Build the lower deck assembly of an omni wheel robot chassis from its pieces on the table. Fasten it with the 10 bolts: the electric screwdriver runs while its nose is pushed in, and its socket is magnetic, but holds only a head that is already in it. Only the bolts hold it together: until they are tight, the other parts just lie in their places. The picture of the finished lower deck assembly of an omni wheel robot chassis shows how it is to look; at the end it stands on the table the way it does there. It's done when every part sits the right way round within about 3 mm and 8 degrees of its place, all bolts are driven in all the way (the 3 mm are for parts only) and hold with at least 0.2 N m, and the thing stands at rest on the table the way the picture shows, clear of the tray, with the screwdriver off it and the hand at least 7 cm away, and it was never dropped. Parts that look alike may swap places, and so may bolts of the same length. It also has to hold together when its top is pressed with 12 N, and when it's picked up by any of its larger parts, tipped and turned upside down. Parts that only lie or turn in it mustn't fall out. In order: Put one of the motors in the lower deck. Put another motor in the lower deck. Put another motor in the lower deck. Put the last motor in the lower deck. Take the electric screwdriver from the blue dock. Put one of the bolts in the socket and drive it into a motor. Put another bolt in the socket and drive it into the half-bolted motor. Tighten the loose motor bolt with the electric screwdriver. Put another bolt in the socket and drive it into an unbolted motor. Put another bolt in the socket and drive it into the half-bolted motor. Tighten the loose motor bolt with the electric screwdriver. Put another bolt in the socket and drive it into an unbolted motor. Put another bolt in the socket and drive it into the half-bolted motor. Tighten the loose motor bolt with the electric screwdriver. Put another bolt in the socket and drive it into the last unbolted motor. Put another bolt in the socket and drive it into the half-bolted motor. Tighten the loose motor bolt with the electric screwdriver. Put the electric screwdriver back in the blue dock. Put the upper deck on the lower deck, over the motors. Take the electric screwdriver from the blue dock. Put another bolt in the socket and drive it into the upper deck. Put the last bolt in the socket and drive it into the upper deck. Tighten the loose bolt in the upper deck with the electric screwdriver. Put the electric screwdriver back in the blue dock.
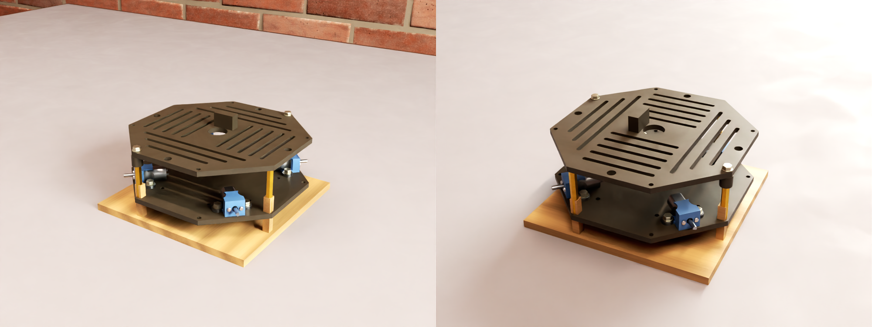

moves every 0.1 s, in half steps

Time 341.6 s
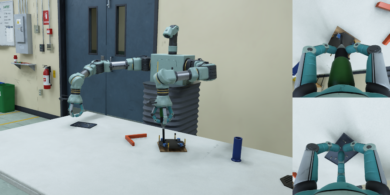C510 R387616702496599487522513597009t500487632i511507633m489506633e416539774 L526597605505600494408507537024t500520632i516489632m482493632e587531638

L504496503495438503500
L504496503498458502500
hold
hold
hold
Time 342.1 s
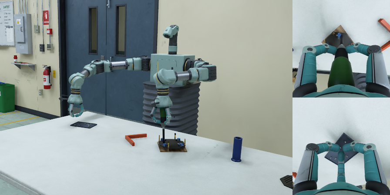C510 R387616702496599487522513597009t500487632i511507633m489506633e416539774 L526597605506600494401506510024t500520632i516489632m482493632e587532638

hold
hold
hold
hold
Lm522510483
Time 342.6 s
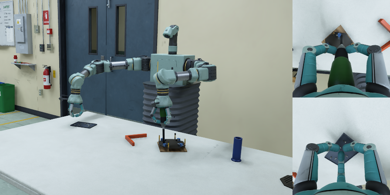C510 R387616702496599487522513597009t500487632i511507633m489506633e416539774 L526597605506600494401506510024t500520632i516489632m482493632e587532638

hold
hold
hold
hold
hold
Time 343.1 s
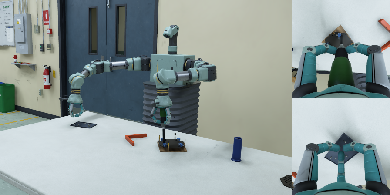C510 R387616702496599487522513597009t500487632i511507633m489506633e416539774 L526597605506600494401506510024t500520632i516489632m482493632e587532638

hold
hold
hold
hold
hold
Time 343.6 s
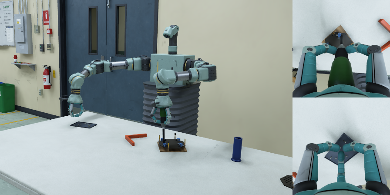C510 R387616702496599487522513597009t500487632i511507633m489506633e416539774 L526597605506600494401506510024t500520632i516489632m482493632e587532638

hold
hold
hold
hold
hold
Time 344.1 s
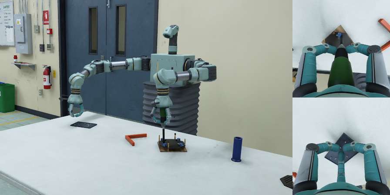C510 R387616702496599487522513597009t500487632i511507633m489506633e416539774 L526597605506600494401506510024t500520632i516489632m482493632e587532638

hold
hold
hold
hold
hold
